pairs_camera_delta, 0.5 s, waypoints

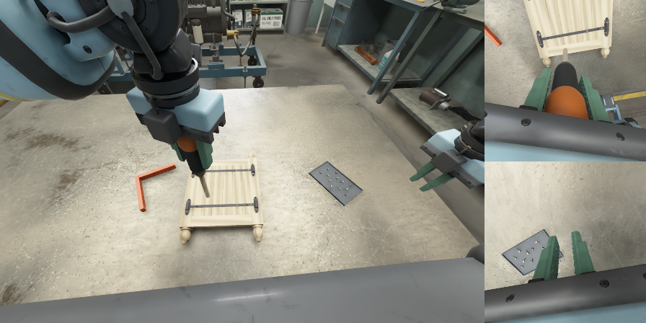R 441 50 424, 1 61 80, 27 76 -59, 18. L -83 -8 304, 0 62 78, 93 28 -22, 37. Base. Head -5 52. Camera 1271, 0 -62 -79

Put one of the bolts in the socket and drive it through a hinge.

R: position x=-20 y=-11 z=+26 rotation rx=+1.1 ry=-20.1 rz=-29.4 grip=-3 | L: position x=-7 y=-59 z=+74 rotation rx=+0.5 ry=-5.4 rz=-6.8 grip=-37 | base forward=+0 left=+0 turn_left=+0.0
